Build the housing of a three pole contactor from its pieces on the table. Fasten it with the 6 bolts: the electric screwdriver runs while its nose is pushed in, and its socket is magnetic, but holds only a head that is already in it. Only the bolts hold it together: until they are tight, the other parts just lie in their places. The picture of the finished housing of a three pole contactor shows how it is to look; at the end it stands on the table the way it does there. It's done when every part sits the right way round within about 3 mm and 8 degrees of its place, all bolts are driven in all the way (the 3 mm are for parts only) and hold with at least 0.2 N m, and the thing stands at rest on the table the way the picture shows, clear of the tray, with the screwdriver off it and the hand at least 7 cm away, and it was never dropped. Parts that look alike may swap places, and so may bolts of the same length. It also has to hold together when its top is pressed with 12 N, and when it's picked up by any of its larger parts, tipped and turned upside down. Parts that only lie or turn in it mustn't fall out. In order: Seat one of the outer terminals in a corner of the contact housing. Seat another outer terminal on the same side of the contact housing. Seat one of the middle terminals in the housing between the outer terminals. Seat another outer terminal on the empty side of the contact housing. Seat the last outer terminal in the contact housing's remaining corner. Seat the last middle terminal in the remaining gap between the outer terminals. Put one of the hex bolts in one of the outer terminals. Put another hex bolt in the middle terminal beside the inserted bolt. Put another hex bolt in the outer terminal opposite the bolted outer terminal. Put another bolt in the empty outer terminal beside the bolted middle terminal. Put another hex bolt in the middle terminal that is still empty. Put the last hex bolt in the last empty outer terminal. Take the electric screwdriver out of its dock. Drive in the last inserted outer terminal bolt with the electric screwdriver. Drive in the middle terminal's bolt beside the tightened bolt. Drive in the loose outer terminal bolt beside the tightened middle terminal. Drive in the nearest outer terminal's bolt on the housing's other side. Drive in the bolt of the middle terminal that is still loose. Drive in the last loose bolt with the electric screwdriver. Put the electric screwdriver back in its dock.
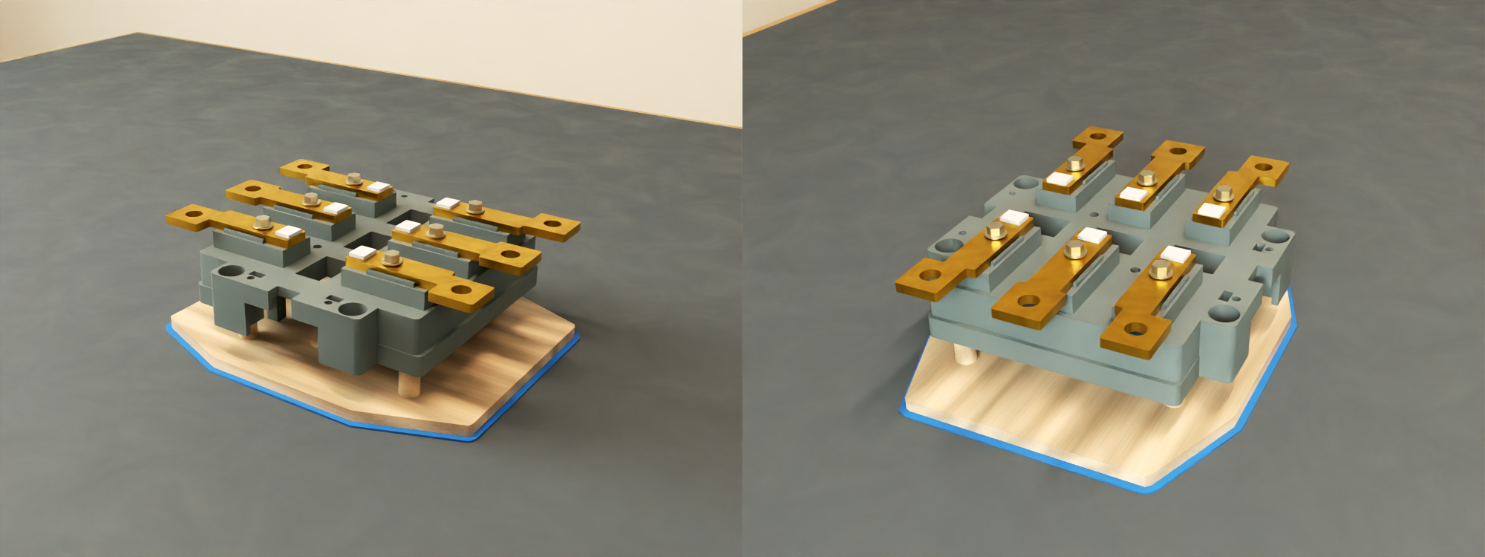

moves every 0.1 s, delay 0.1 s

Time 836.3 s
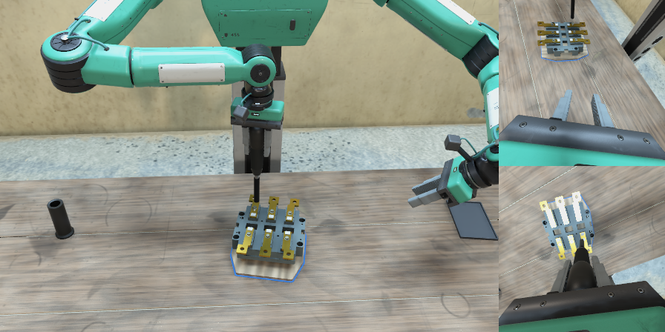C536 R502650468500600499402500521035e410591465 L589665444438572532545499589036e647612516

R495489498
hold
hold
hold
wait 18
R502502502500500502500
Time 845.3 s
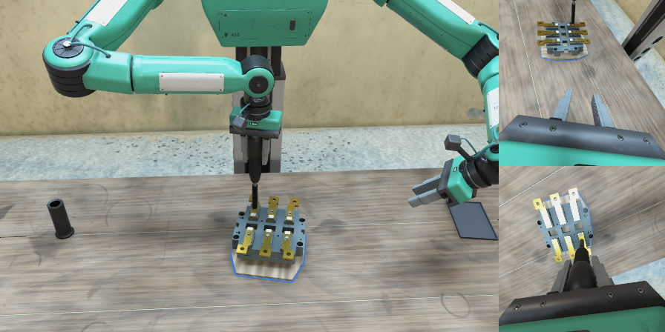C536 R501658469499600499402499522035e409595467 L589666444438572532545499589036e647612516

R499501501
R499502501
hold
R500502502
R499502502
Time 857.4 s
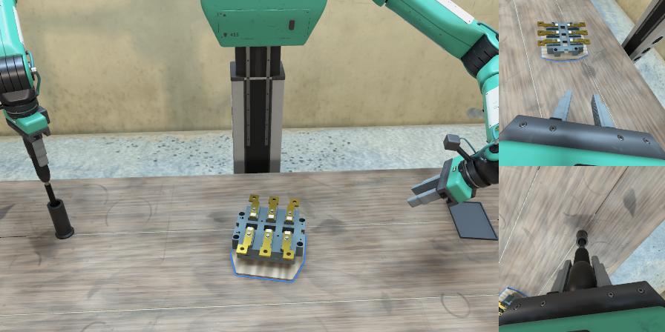C536 R374658468499600500426500568035e345569550 L589665444438572532545499589036e647612516

R501535502
R502530502
R502523502
R501514502
R500507502
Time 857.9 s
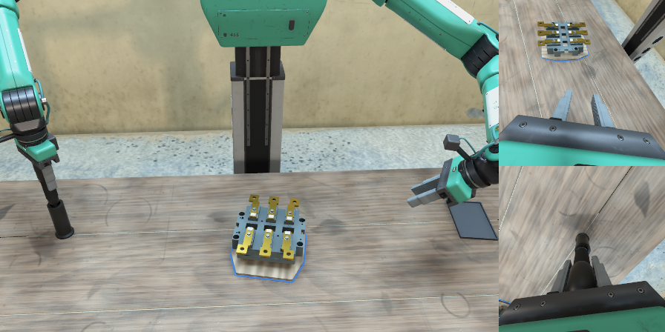C536 R375675468499600500426500568035e346573543 L589665444438572532545499589036e647612516

R500503501
hold
hold
R500499500499500500500
hold
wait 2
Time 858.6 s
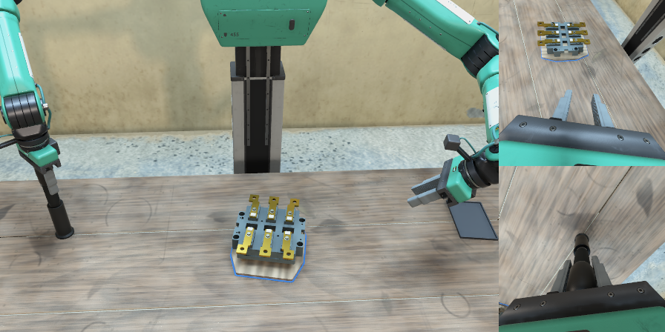C536 R375678469500600500426500568035e346574542 L589665445438572532545499589036e647613516

R500500500499500500523
hold
hold
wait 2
R501495502
R501489502
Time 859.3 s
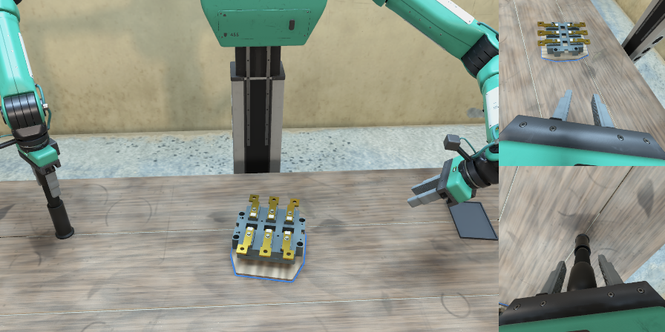C536 R375678468500600499426500568058e346574543 L589665444438572532545499589036e647612516

R501478502
R501467502
R501458501
R501455499
R501457498
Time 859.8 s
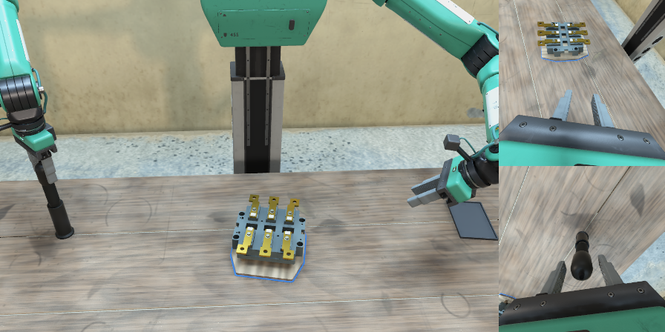C536 R375665469500600499426500568058e345570548 L589665444438572532545499589036e647612516

R500461499
R500471501
R500482501
R500492501
hold
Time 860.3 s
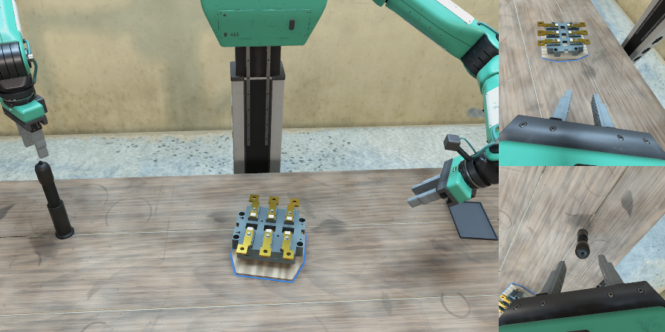C536 R375649468500600499426500568058e345567553 L589665444438572532545499589036e647613516

hold
hold
hold
R501499502
hold
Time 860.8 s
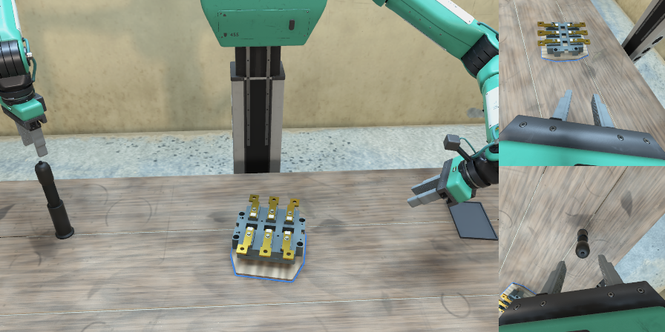C536 R375648468500600499426500568058e345567553 L589665444438572532545499589036e647613516

hold
hold
hold
hold
hold
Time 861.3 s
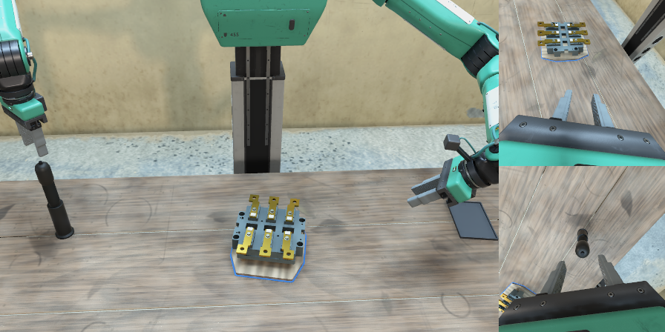C536 R375648468500600499426500568058e345567553 L589665444438572532545499589036e647612516

done
